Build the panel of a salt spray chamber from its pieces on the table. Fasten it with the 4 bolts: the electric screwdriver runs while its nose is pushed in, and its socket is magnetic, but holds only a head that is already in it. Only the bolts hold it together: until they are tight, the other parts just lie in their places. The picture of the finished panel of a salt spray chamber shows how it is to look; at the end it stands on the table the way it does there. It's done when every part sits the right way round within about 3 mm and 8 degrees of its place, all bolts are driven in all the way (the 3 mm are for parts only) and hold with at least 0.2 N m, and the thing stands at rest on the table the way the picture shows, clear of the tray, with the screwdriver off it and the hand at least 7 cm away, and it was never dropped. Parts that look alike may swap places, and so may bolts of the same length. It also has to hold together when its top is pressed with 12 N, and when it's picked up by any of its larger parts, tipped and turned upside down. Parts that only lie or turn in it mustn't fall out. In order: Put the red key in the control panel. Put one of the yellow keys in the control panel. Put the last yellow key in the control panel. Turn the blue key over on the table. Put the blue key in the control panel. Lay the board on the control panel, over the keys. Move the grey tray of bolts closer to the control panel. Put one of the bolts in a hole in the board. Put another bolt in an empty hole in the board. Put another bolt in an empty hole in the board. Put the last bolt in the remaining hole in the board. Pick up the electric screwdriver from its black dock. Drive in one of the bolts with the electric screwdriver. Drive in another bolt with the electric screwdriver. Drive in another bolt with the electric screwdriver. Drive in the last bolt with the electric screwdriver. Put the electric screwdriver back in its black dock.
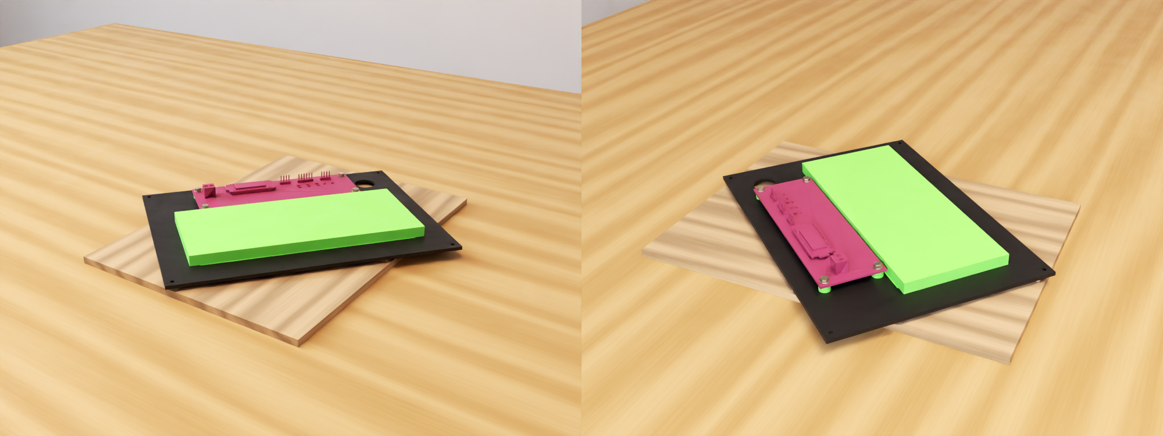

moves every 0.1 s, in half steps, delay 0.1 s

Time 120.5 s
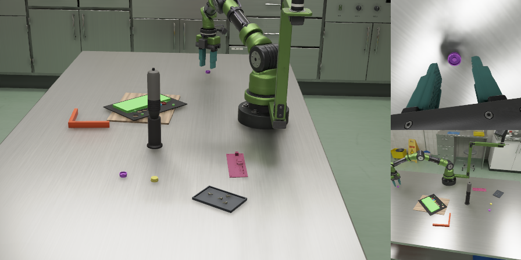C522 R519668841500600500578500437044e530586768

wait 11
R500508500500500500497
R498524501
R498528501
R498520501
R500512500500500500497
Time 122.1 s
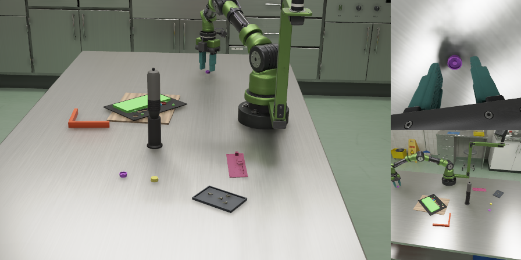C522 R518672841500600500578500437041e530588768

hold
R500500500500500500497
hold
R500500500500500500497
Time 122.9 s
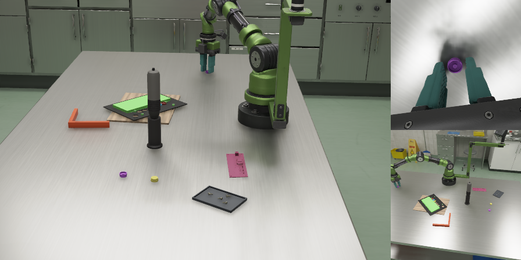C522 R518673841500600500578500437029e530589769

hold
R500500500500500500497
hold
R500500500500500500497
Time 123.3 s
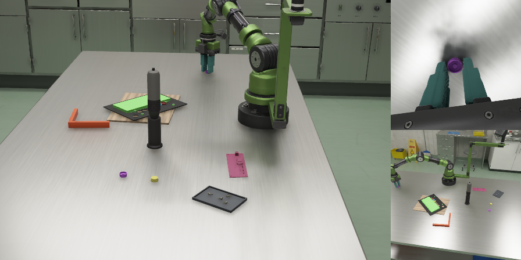C522 R518673841500600500578500437023e530589769

hold
R500500500500500500497
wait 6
Re540486511
Re540486511
Re540486511
Re540486511
Re540486511
Re540486511
hold
R498490496
R496470493500498500500
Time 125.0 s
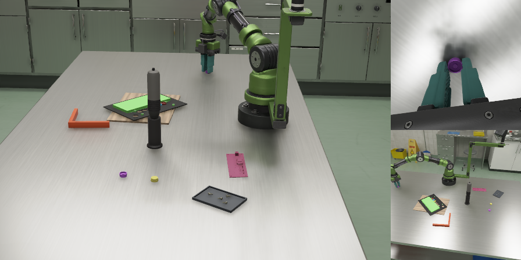C522 R518673841500600500578500437019e530589769

R490454480500490500500
R480452456500480500500
R469460431500476500500
R462470414500474500500
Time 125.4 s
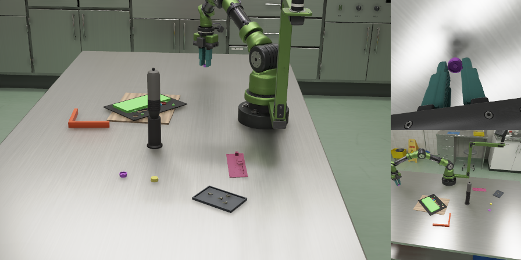C522 R515664834500600500584500445019e529581764

R459482408500474500500
R457492408500474500500
R456498406499472498500
R456500403499470498500
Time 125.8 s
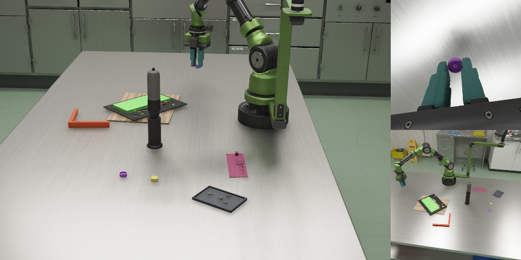C522 R507661817499600501592501460019e527567750

R458500402497468499500e496466444
R457500405498466501500
R458500407498464501500
R457500405500464500500
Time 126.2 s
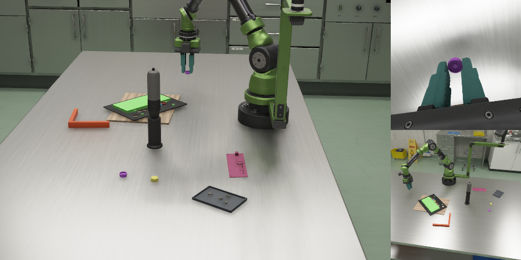C522 R496661794500600501599500487019e527560738

R456500406500462500500
R457500408499462498500
R457500405499464498500
R456500403500464500500
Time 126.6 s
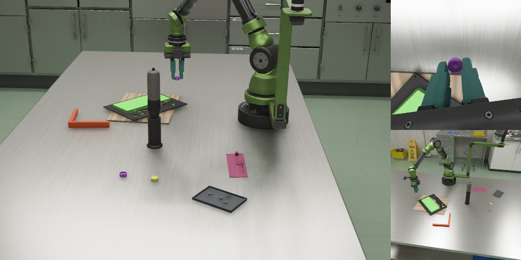C522 R487661773500600500599500515019e527555729

R456500403498464501500
R457500405498466501500
R458500407500470500500
R458500407500472500500
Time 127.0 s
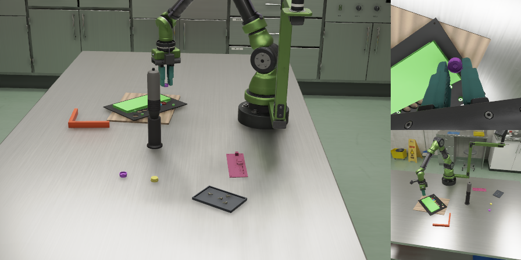C522 R477661753500600500592500540019e527553722

R456502403498474501500e484502465
R456504403498478501500
R459508408500480500500
R464512422500480500500
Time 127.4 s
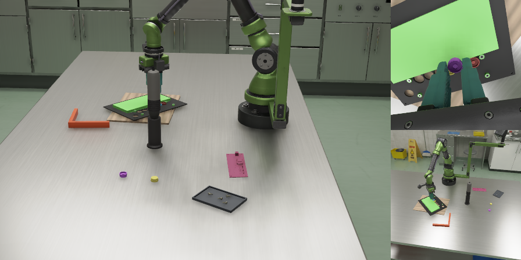C522 R467661732500600500583500556019e524553715

R470514439500480500500
R482516457500484500500
R490516476498490501500
R494514489498494501500
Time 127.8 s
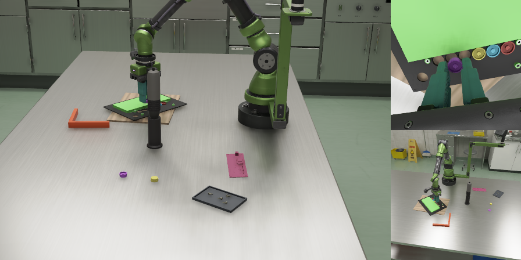C522 R462665720500600500575500566019e520555711

R498512496
R500508500500498500500
R500506500
R500502500
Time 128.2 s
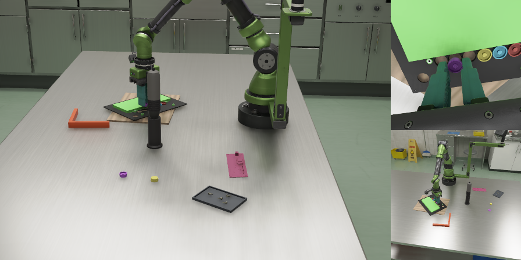C522 R461667720500600500573500568019e518557711

hold
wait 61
R500506500
R500514500
R500516500
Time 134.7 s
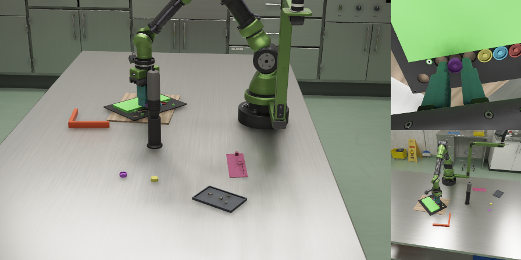C522 R461667720500600500573500568019e518557711

R500512500
hold
R500502500
hold
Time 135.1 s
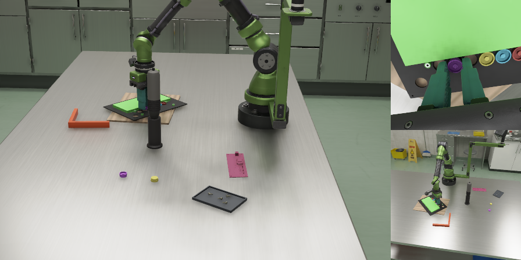C522 R461670720500600500573500568019e516558711

hold
Re502500508
hold
hold
hold
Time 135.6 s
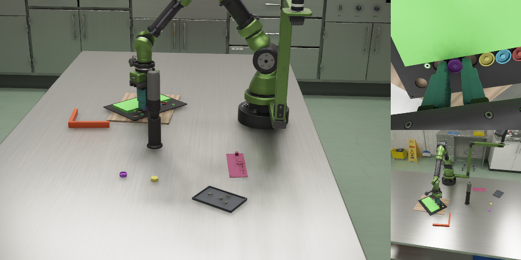C522 R461670720500600500573500568019e516558712

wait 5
R501502502
R500504500
R500506500
R500504500500500500507
hold
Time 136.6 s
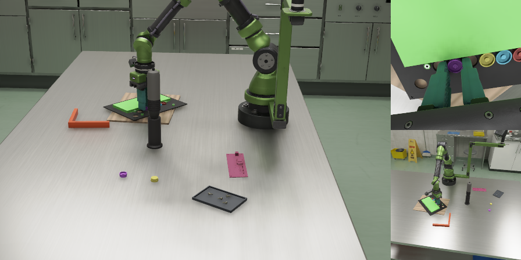C522 R461671720500600500573500568019e516558713

hold
hold
hold
hold
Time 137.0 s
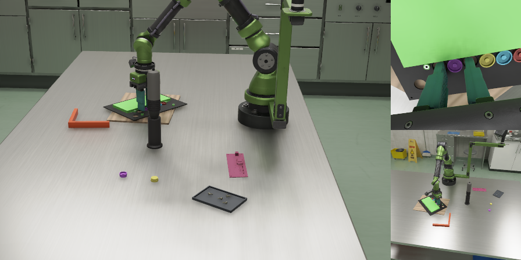C522 R462671720500600500573500568026e516558713

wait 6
Re505500527
hold
hold
hold
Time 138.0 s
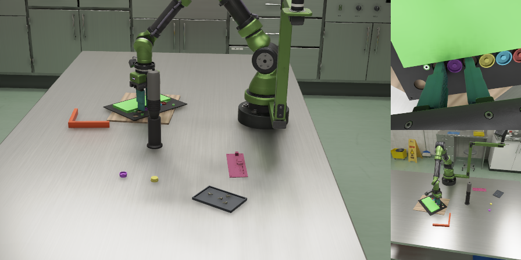C522 R462671720500600500573500568026e517558716

hold
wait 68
R501484497
R500460496500498500517
R501432488
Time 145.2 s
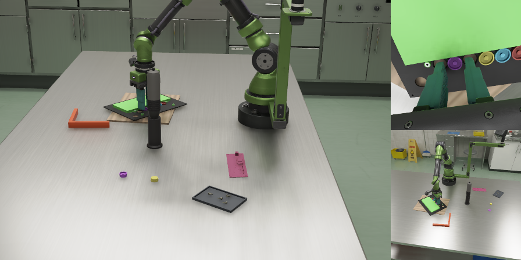C522 R462670719500600500573500568026e517558716

R501412479500496500500
R501402468500494500500
R501400459499492498500
R499402455499492498500
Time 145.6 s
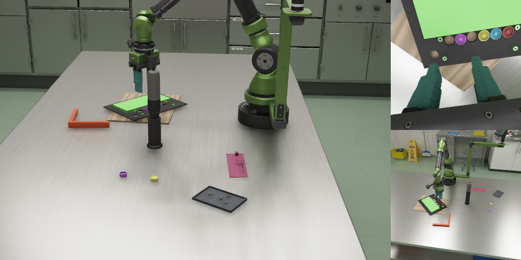C522 R462652715499600500571501570043e527552713

R500402453500494500500
R500402448500494500500
R501404445500492500500
R502410438499490498500
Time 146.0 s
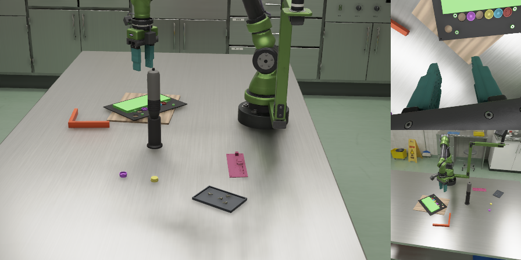C522 R461628703499600500567501574043e535548708

R505418427499490498500
R509430418500490500500
R514442409500488500500
R517458403500488500500
